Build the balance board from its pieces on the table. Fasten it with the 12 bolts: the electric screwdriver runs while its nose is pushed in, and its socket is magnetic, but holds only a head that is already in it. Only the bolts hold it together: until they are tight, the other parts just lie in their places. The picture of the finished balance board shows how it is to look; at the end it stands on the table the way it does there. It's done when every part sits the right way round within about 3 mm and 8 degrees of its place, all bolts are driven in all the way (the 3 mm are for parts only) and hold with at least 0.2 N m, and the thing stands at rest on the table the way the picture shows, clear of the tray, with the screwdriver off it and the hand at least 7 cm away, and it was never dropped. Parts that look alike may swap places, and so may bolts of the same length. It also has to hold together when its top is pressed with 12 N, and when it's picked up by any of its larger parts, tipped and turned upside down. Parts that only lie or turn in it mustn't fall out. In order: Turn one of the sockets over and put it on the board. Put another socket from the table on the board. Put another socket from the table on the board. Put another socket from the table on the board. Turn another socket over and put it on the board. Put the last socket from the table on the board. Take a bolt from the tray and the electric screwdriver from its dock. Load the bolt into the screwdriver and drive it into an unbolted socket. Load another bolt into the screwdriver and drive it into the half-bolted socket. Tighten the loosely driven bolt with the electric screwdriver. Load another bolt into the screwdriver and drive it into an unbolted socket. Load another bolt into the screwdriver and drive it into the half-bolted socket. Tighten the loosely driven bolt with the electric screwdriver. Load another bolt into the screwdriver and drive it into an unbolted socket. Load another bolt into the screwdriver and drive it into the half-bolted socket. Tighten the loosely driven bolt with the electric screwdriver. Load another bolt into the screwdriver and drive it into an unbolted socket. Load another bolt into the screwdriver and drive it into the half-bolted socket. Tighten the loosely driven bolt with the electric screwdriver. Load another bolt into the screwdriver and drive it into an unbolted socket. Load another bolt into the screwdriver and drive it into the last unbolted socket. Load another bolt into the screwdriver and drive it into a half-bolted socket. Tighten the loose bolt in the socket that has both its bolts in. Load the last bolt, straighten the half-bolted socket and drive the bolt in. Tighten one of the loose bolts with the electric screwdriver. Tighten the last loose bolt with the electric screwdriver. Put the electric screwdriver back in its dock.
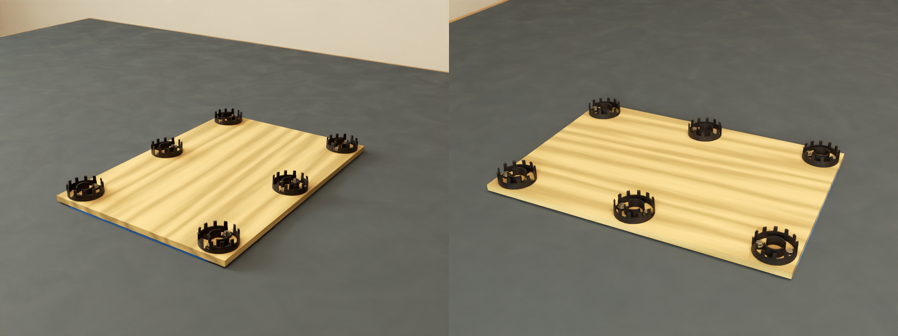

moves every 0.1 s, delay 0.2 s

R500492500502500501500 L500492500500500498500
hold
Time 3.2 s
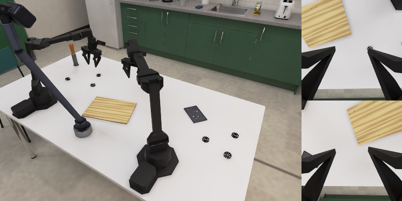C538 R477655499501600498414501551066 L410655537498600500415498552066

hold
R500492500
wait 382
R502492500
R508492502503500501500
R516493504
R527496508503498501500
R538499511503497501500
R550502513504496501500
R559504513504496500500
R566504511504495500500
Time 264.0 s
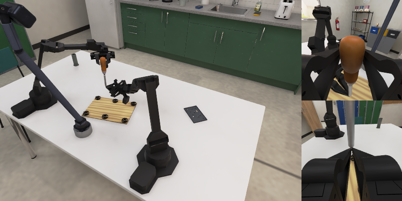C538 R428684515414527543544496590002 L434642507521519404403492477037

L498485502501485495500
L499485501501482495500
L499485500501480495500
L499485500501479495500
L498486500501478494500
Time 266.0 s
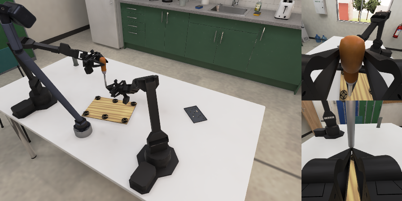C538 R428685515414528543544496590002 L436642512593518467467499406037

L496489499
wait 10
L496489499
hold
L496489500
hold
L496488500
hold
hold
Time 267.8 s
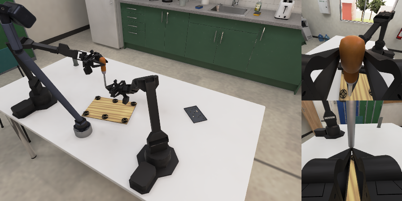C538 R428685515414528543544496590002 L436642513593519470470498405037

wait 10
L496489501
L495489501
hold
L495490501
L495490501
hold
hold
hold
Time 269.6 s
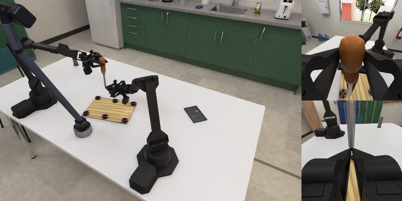C538 R427685515414528543543496590002 L435642512593518470469498405037

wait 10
L499489501501501497500
L501488500500504497500
L503488499499509497500
L504489499499513498500
L504489497499518498500
L503490495500521498500
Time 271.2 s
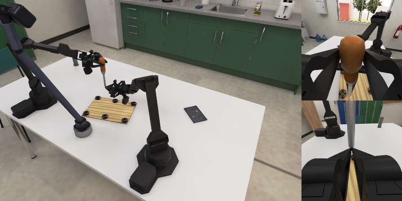C538 R428685515414528543543496590002 L435642512592518465465497407037

L502490494500522499500
L501490493500523499500
L501490493500523499500
L500491494499523499500
L500491495499523499500
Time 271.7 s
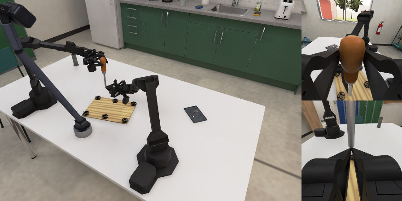C538 R428685515414528543544496590002 L436643511578519441441496420037

L499491495499523499500
L498491494500523499500
L498491494500523499500
L497490494500523499500
L497490495500522499500
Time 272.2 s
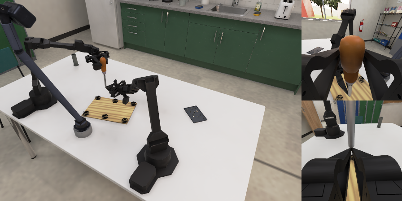C538 R428685515414528543544496590002 L435643508554520418417494444037

L496490494500522499500
L496491492499522499500
L496491493500518499500
L497491493500514499500
L498491494500509499500
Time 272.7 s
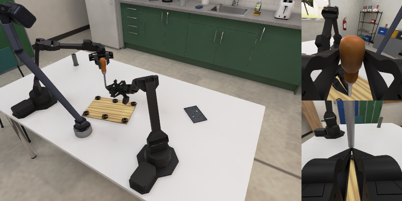C538 R428685515414528543544496590002 L434643507530520407406492468037

hold
hold
hold
hold
hold
hold
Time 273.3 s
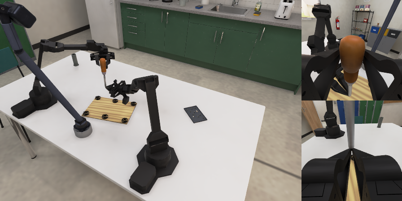C538 R428685515414528543544496590002 L434643506521520404403491477037

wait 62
R499485503502501503514
hold
R499485503
hold
hold
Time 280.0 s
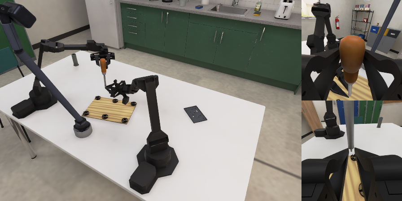C538 R428685515414527543544497590016 L434644506521521404403491477037

hold
R501485501503500502500
R505484500504500501500
R511484498
R521485495503500501500
R531485495502500501500 L499489498499501497500
R541487495499499500500 L501490501500502496500
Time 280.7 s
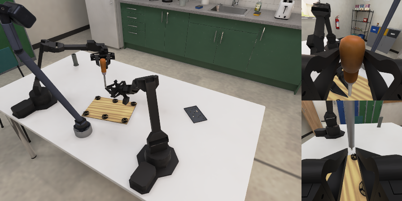C538 R429685514414528543544497590016 L434644506521521404403491477037

R549489498496499498500 L503493504500504495500
R556490504493500496500 L506498507500507494500
R562492509491501493503 L508506511500510493500
R568497511488502490500 L509516514500513493500
R572500512487503487495 L509523516500514494500
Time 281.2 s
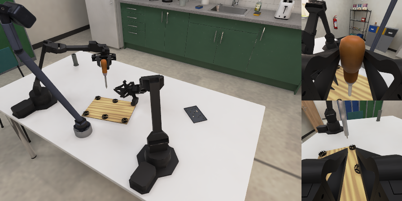C538 R445687513415535539543504590016 L435646507516521404402492482037

R574501511487504486500 L507528515499515494500
R575501508487506485500 L506528512499514494500
R575502507487508485500 L504526507499512495500
R575502504488510484500 L502521502500509496500
R575503502488511484500 L501516498
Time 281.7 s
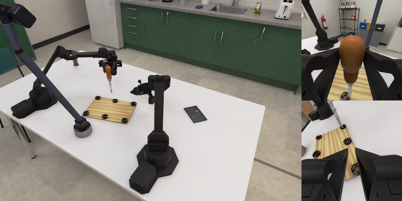C538 R473694515425558532550518585013 L438661512498520402400495501037

R574502499489512484500 L500509495500503497500
R573499499489513484503 L500502494
R572496497490514484500 L500498495
R573494495490514484497
R574493493491515484500
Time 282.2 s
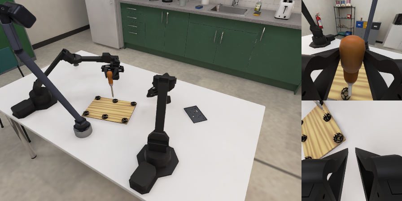C538 R501701513444578527567524570016 L438670512493520402400495506037

R574491493491516484500
R574489492492516484500
R573486490492517484500
R573485487492517484500
R572485485492518483500
